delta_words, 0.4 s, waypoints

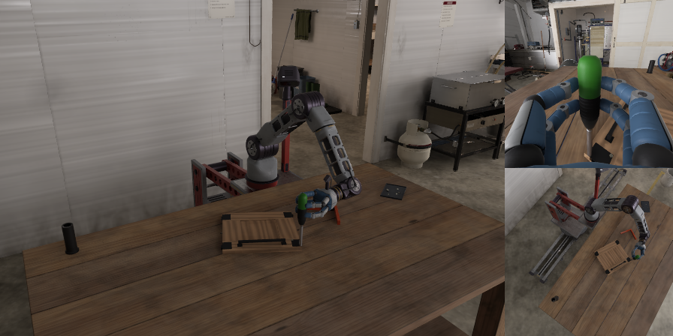R 178 711 1344, -77 0 -64, -64 -2 77, 24, tips 18 -19 145, 18 22 147, -18 21 146, -18 -20 145. Base. Camera 881, 0 38 92, 100 0 0

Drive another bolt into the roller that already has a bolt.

R down 2 tipaway 0 close 15t500529484i500455473m500457474r500538479 B500500500
